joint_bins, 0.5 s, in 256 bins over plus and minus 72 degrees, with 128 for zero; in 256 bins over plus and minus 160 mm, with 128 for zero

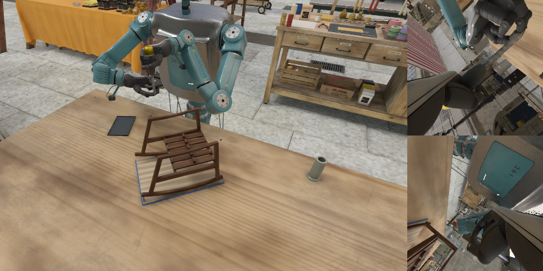R joints 68 25 -55 92 127 -69 -149, 458 57 211, 20 95 -24, -98 20 -4, 0, tips 19 40 106, 20 53 107, 6 45 65. L joints 60 11 -49 142 -16 -96 -48, 510 81 361, 91 42 -2, -42 91 -3, 0, tips 35 -63 103, 20 -36 69, 6 -35 68. Torso joints 217. Base. Camera 1086 590 678, -68 -34 -65, -46 89 1

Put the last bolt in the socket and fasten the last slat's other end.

126 128 128 127 127 127 125 0 128 128 128 128 128 128 128 128 128 128 128 128 128 128 128 128 0 128 128 128 128 128 128 128 128 128 128 128 128 128
